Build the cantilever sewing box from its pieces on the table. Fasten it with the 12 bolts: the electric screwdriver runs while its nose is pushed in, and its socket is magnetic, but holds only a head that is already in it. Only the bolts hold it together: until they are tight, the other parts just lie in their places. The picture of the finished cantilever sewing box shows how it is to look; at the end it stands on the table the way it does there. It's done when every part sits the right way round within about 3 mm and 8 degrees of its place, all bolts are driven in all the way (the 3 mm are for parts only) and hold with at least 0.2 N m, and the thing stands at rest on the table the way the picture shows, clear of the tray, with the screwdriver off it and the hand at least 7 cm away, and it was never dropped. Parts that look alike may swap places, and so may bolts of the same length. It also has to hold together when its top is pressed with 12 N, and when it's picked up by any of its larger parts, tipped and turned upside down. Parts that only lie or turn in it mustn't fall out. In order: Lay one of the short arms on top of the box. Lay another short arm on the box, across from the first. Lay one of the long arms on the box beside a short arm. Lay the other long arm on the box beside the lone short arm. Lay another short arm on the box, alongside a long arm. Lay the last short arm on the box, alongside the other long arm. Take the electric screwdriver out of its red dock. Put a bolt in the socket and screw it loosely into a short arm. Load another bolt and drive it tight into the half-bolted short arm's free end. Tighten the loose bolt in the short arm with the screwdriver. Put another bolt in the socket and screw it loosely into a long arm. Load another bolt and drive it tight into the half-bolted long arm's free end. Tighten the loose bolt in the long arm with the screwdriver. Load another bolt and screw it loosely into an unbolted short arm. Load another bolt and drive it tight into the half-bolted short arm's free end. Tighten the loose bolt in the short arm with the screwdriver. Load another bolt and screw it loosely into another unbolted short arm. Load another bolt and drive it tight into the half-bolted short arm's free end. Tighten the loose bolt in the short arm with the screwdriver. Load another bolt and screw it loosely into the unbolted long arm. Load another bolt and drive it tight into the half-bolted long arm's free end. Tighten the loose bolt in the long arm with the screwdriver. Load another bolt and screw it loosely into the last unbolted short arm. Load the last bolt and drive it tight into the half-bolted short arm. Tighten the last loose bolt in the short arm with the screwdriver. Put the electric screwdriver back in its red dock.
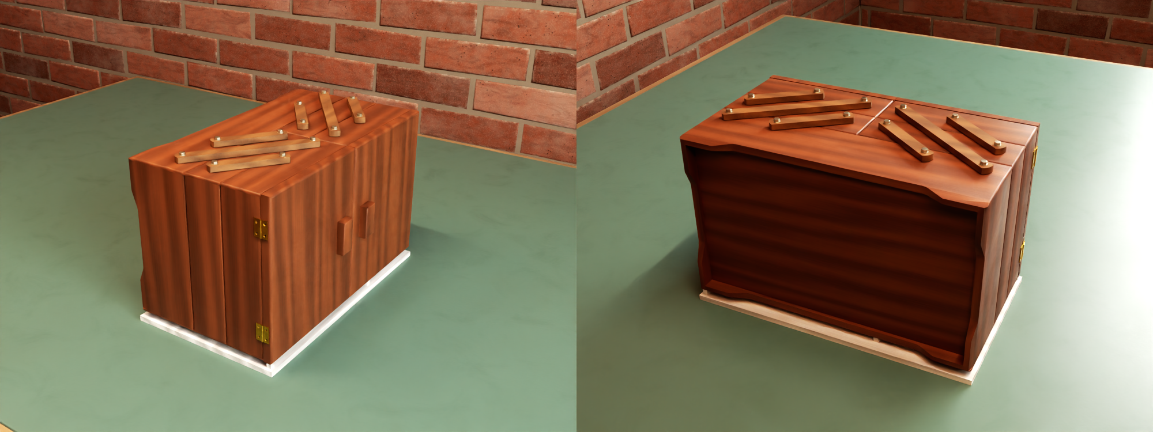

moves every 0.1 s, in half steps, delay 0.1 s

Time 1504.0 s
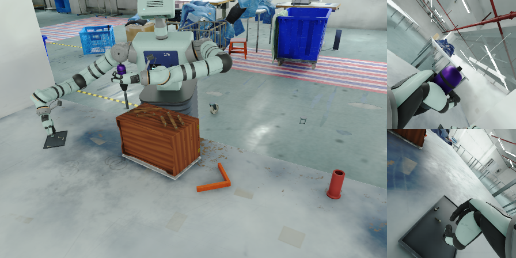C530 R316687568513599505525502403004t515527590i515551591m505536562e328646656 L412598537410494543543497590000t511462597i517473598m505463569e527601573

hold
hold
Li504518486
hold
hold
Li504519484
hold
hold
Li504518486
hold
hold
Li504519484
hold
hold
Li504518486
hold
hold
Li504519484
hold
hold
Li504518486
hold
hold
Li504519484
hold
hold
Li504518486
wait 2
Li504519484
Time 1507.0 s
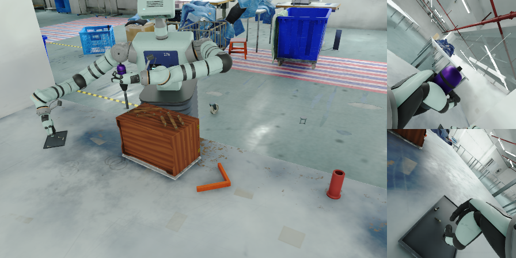C530 R316687568513599505525502403004t515527590i515551591m505536562e328646656 L412598537410494543543497590000t511462596i517473598m505463569e527601573

hold
hold
Li504518486
hold
hold
Li504519484
hold
hold
Li504518486
hold
hold
Li504519484
hold
hold
Li504518486
hold
hold
Li504519484
hold
hold
Li504518486
hold
hold
Li504519484
hold
hold
Li504518486
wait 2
Li504519484
hold
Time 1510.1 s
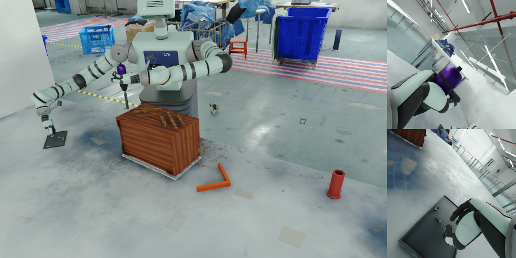C530 R316687568513599505525502403004t515527590i515551591m505536562e328646656 L412598537410494543543497590000t511462597i517473598m505463569e527601573

hold
Li504518486
hold
hold
Li504519484
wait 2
Li504518486
R506496502
R514500505
R522504507500498500500 Li504519484
R523508509
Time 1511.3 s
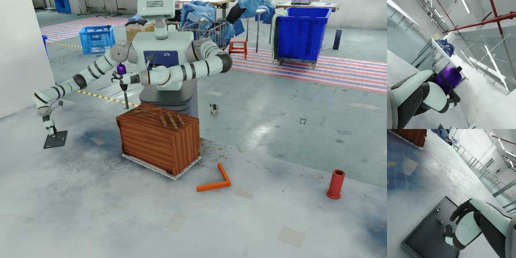C530 R319687568513599506526502403004t515527590i515551591m505536562e328647657 L412598537410494543543497590000t511462597i517473598m505463569e527601573

R518510507
R510510503 Li504518486
R504510504
R502506504
R502504502 Li504519484
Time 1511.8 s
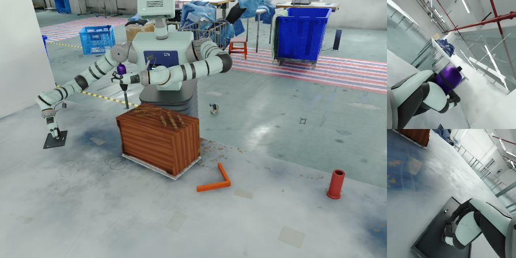C530 R321691569513599506526502403004t515527590i515551591m505536562e329649658 L412598537410494543543497590000t511462596i517473598m505463569e527601573

R502500502
hold
Li504518486
Rt500502500i500498500
Rt500504499i500496499m501500498
Rt501505498i501495498m501500497 Li504519484
hold
